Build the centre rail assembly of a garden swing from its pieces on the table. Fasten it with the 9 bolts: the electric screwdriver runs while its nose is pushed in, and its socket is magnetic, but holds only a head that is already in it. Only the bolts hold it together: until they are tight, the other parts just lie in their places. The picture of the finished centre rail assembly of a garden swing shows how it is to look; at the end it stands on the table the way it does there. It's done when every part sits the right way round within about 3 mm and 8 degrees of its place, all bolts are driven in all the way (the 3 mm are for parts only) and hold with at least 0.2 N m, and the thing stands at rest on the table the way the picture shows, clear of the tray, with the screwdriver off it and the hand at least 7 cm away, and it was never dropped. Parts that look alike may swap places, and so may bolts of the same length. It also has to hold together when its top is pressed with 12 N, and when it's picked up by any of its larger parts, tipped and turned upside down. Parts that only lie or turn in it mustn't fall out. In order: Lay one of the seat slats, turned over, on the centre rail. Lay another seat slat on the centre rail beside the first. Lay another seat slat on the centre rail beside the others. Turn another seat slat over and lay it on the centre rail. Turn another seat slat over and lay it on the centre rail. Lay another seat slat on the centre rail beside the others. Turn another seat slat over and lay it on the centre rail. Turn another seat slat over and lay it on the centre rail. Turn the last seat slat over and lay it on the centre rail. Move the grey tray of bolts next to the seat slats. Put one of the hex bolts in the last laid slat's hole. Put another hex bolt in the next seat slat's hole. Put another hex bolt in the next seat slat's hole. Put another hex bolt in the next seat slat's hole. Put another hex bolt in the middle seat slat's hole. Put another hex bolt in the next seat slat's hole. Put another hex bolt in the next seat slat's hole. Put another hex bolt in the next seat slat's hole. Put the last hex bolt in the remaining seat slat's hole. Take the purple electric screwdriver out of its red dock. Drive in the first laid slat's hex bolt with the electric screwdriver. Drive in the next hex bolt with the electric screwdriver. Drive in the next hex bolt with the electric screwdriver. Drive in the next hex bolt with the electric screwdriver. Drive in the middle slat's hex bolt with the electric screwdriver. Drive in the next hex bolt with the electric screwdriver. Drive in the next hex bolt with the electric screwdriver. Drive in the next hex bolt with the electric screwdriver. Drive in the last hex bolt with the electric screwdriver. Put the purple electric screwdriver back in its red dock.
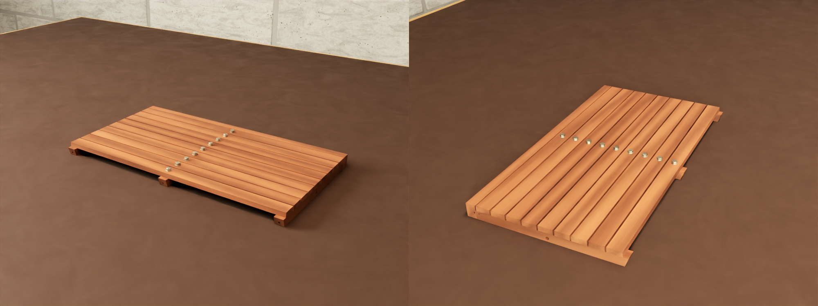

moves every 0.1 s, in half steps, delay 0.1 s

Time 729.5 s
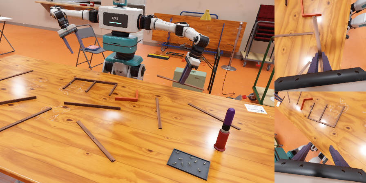C526 R396603609551585485414548484081e333547689 L573619528476597507499493600015e577551595

R532496484497510465500 L400456500517478524500
R532496484497512465491 L400460502520478523500e479492483
R532494484499512465500 L402466510520478523500
R530492484499510465492 L404468521520478523500
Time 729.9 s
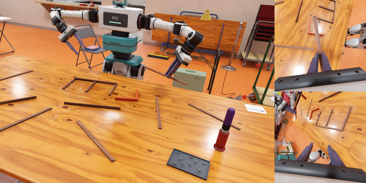C526 R404602604572566477431572490064e333550692 L547608528455588514482476595015e572549591

R530494484499508463500 L404472527522480521500
R530494484499508463491 L401478533524480521500
R528494483499508463500 L401480535524480521500
R530492486501506464491 L402480537524482521500
